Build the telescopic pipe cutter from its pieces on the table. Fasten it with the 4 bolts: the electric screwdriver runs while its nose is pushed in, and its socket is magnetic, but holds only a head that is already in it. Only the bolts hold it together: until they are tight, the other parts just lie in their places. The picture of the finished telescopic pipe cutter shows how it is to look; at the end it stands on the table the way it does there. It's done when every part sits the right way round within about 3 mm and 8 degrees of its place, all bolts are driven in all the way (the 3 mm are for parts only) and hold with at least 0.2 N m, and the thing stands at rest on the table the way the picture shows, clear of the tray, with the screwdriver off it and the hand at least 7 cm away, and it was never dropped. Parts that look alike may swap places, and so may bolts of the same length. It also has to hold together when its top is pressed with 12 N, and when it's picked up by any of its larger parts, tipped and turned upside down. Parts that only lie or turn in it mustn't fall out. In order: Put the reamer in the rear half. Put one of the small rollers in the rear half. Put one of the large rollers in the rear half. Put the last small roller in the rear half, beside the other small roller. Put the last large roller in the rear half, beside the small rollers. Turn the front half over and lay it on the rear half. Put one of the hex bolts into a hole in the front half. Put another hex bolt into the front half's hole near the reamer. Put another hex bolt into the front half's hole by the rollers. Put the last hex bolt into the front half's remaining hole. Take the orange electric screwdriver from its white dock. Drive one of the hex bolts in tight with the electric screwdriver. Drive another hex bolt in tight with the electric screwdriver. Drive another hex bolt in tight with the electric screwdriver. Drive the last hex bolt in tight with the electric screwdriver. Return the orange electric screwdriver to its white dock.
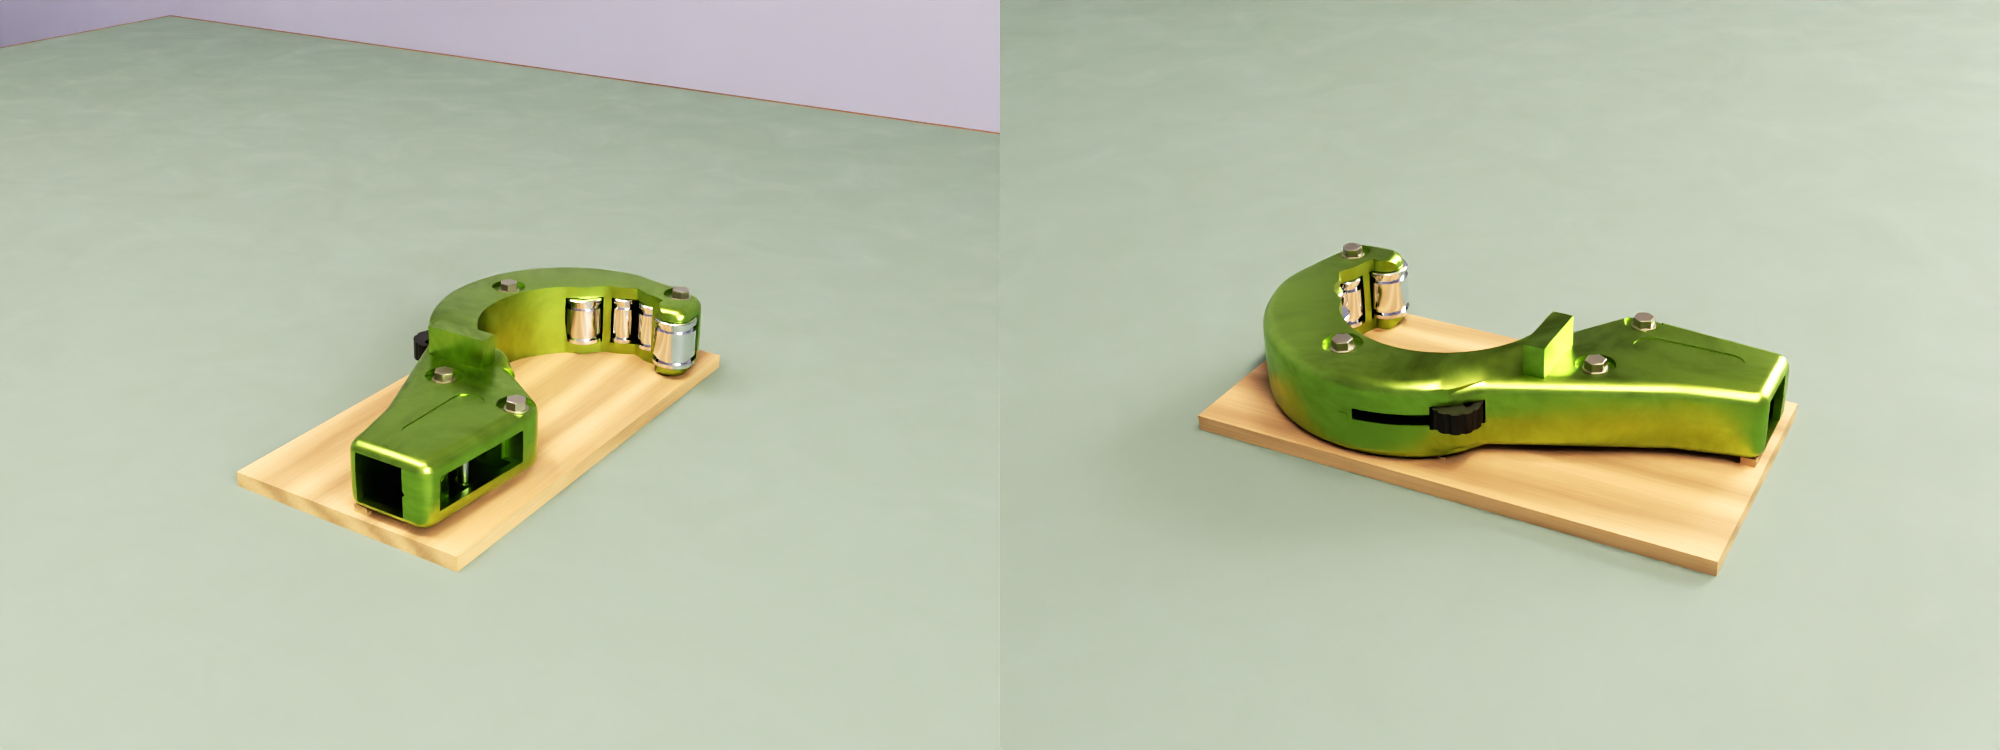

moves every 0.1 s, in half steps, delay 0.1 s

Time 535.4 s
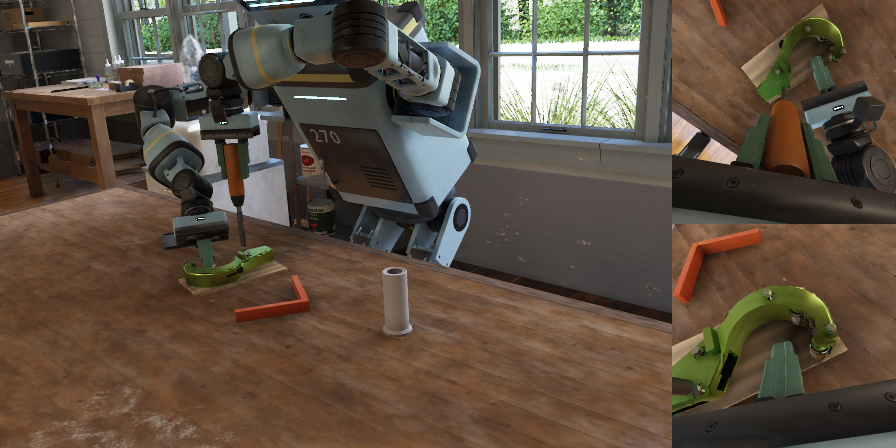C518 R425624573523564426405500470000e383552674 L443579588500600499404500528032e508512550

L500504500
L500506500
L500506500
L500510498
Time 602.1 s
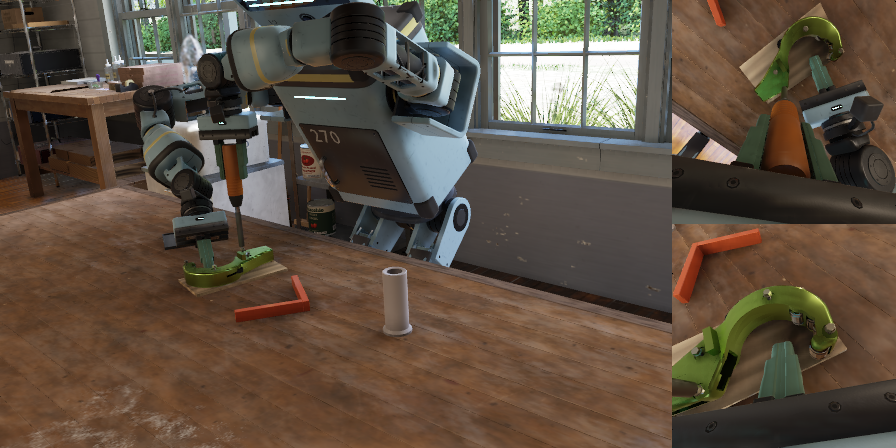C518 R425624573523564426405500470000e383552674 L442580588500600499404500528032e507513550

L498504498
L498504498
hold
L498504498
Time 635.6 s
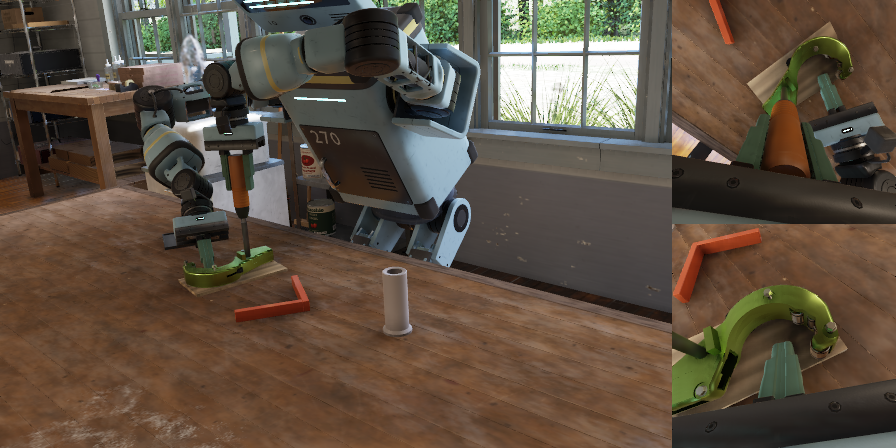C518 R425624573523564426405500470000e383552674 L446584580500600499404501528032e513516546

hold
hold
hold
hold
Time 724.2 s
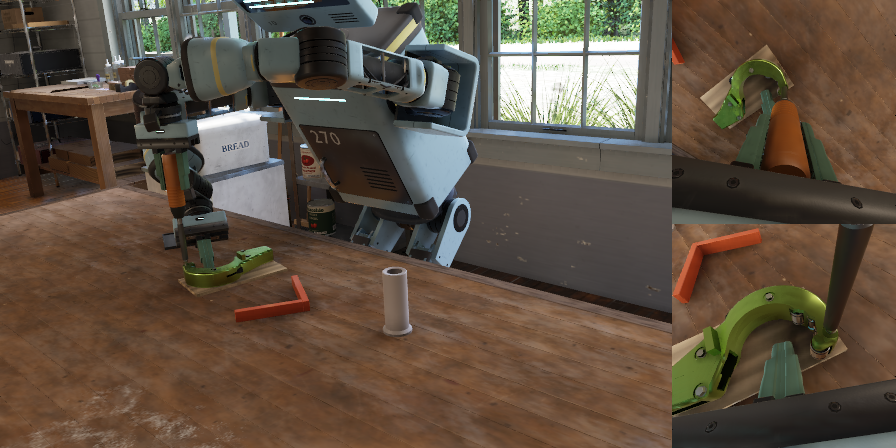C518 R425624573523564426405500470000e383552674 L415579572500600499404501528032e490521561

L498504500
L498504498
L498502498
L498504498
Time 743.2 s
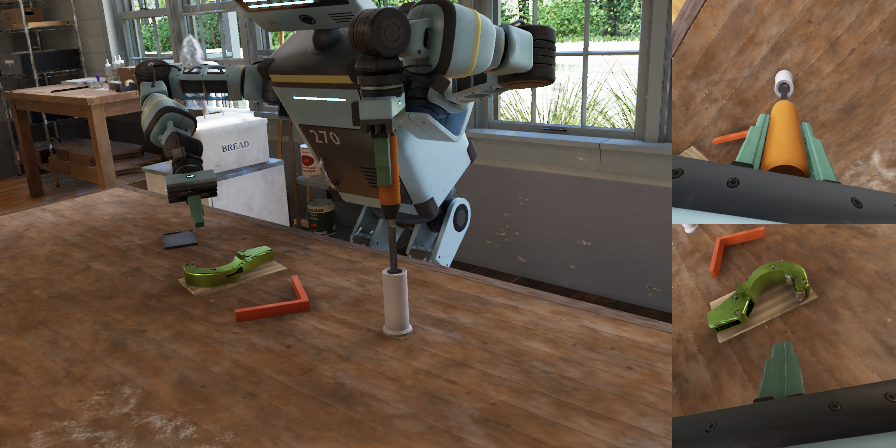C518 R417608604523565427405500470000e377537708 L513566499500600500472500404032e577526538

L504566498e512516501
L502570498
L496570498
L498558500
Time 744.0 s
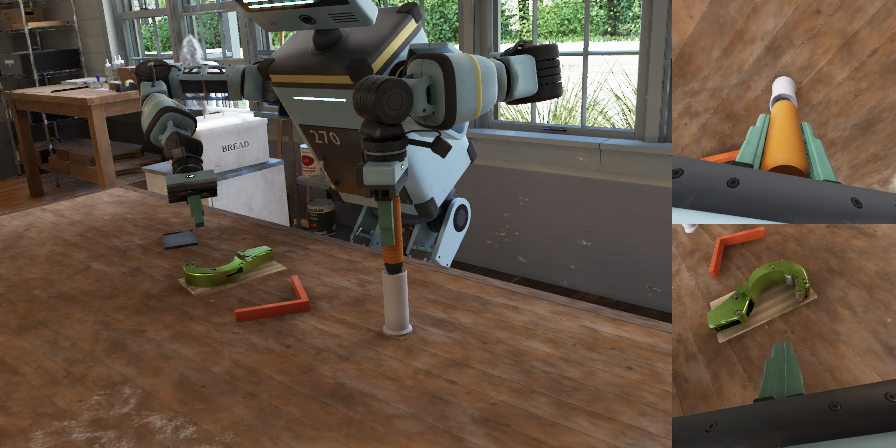C518 R417608604523565427405500470000e377537708 L513589499500600500472500404032e579533538

hold
hold
hold
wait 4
L500500500498500500518
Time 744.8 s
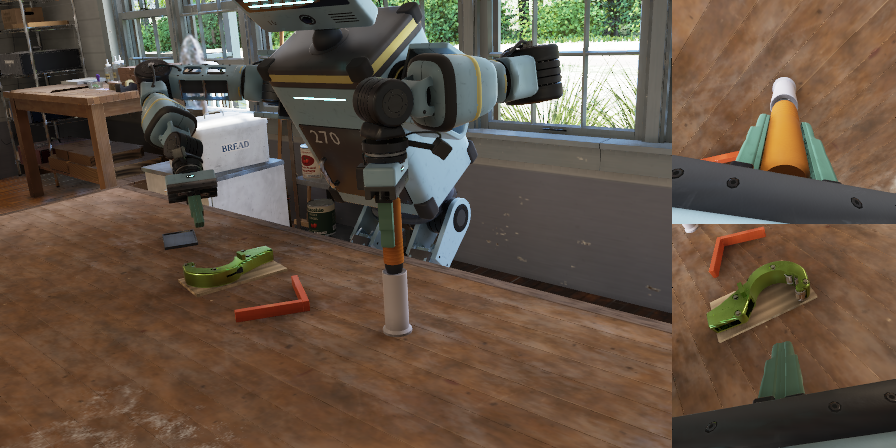C518 R417608604523565427405500470000e377537708 L513589499500600500472500404032e579533538

hold
L500502500
hold
L500500500
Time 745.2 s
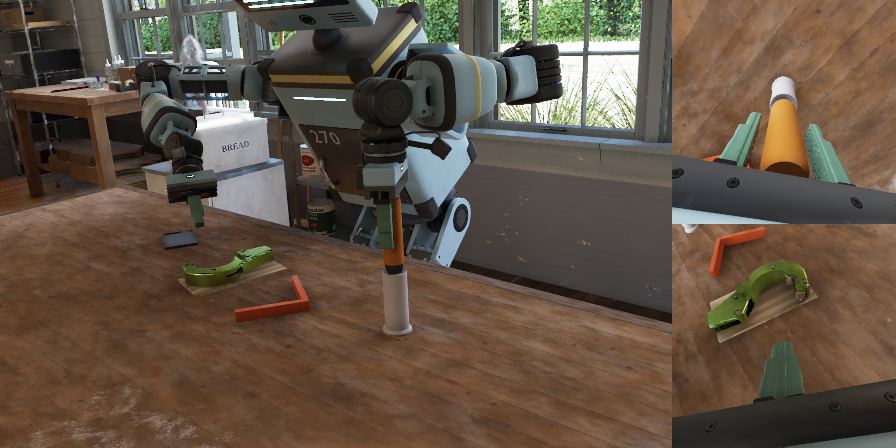C518 R417608604523565427404500470000e377537708 L513589499500600499472500404050e579533538

L500492500
L500482500
L502468502
L502454502
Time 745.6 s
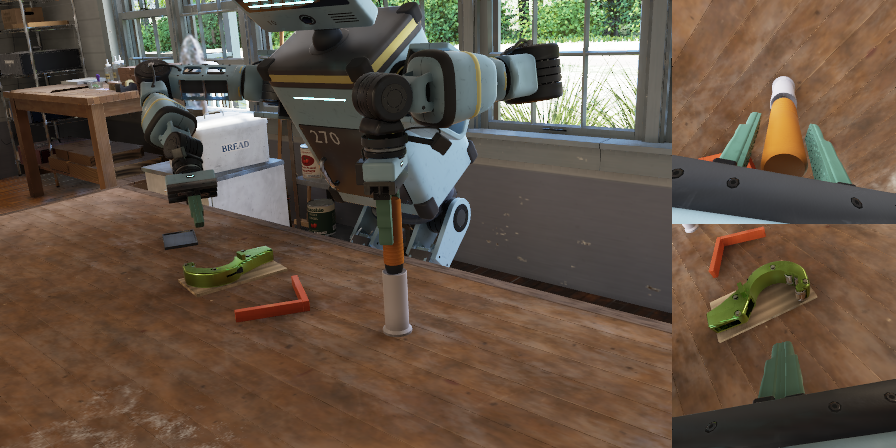C518 R417608604523565427405500470000e377537708 L513587499500600499472500404050e579533538

L500442500
L498438500
L500442500e494476503
L502452500
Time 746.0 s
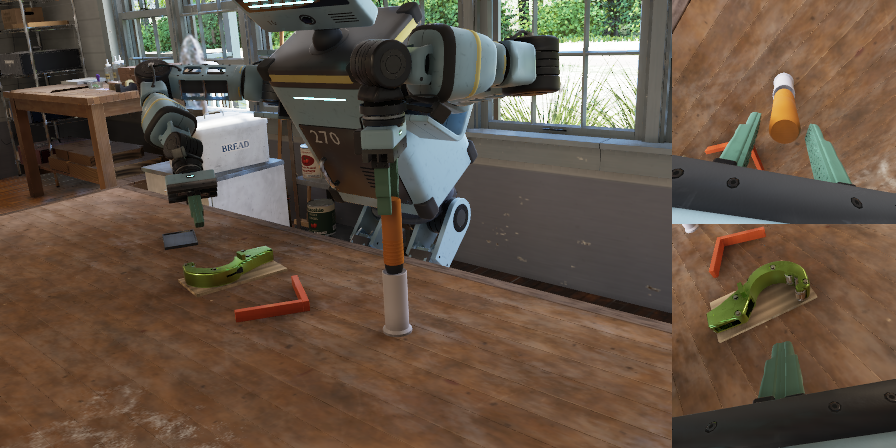C518 R417608604523565427405500470000e377537708 L513574499500600499472500404050e579530538

L502468500
L500482500
hold
L500498500
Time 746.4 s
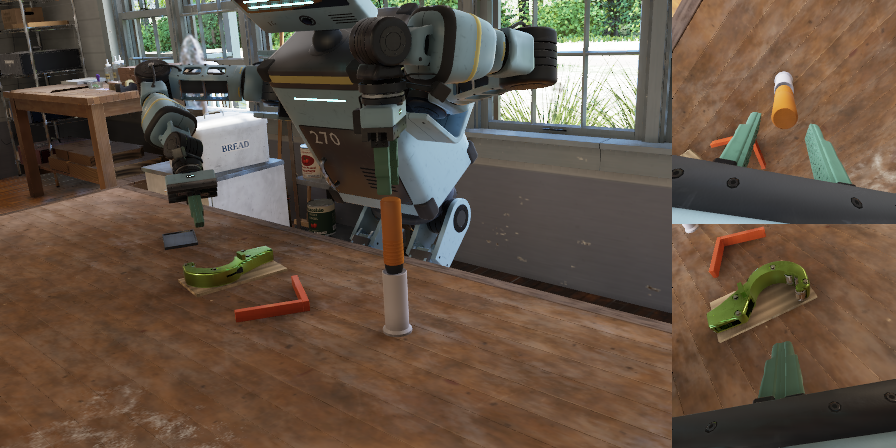C518 R417608604523565427405500470000e377537708 L513568499500600499472499404050e578526539

hold
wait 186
R498500500500500500540
R496500504500500500540
R496500506500500500540
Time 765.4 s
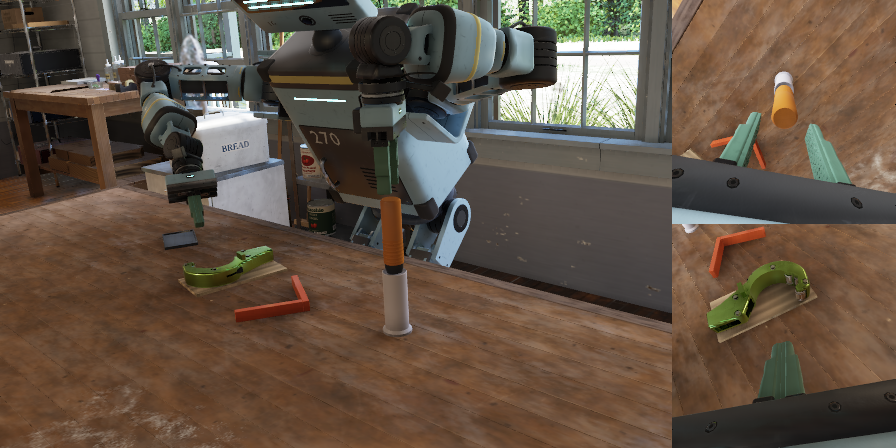C518 R416608604523565427404500470005e377537708 L514568499500600499472500404050e578526539

R498498502500500500531
R500498500
hold
hold
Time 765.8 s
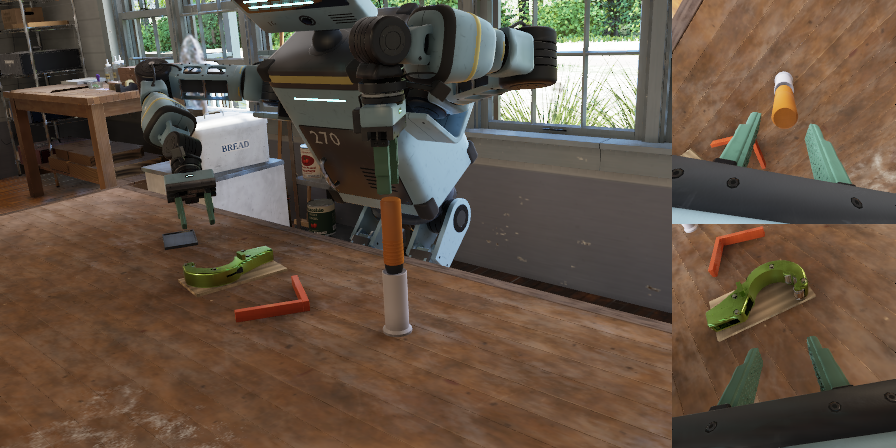C518 R416608605523565427404500470050e378537709 L514568499500600499472500404050e578526539

hold
hold
hold
hold
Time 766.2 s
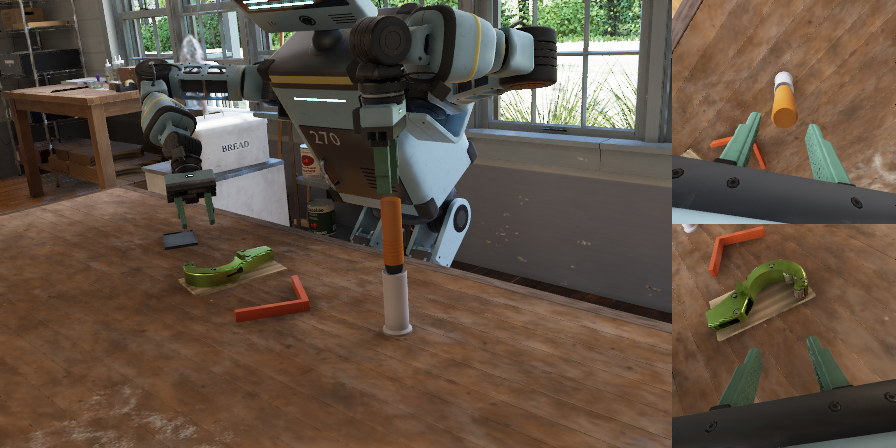C518 R416608605523565427404500470050e378537709 L514568499500600499472500404050e578526539

hold
hold
hold
hold
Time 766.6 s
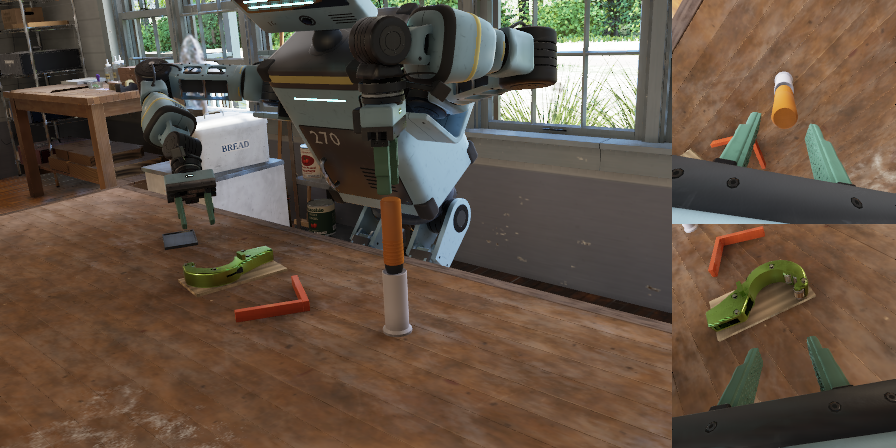C518 R416608605523565427404500470050e378537709 L514568499500600499472500404050e578526539

done
